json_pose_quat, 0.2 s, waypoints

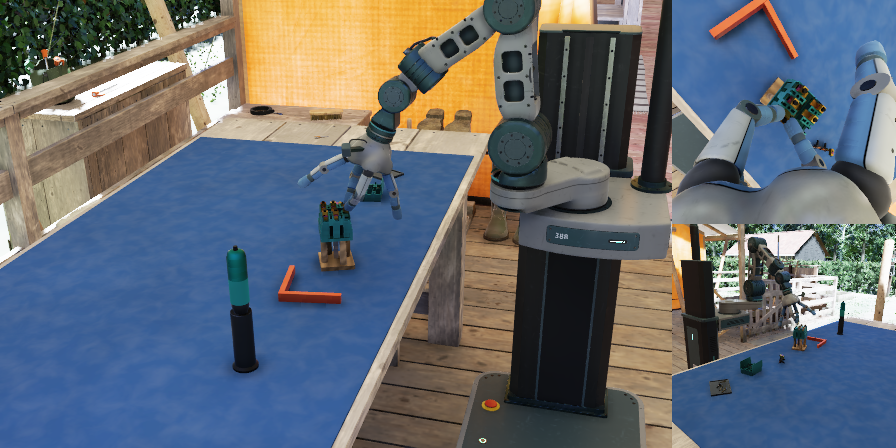R 190 -466 162, 7 -39 -92, -93 -35 8, 5, tips 0 -12 157, 111 0 148, 0 13 157, -111 0 148. Base. Camera 1767 15 823, -87 -28 -40, -30 95 -3
{"arm": {"position": [0.190, -0.466, 0.162], "rotation": [0.145, 0.808, -0.553, 0.142], "gripper": 0.005, "thumb": [0.000, -0.012, 0.157], "index": [0.111, 0.000, 0.148], "middle": [0.000, 0.013, 0.157], "ring": [-0.111, 0.000, 0.148]}, "base": [0.000, 0.000, 0.000]}

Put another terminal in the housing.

{"arm": {"position": [0.190, -0.468, 0.159], "gripper": 0.000, "thumb": [0.000, -0.010, 0.156], "middle": [0.000, 0.008, 0.155]}}
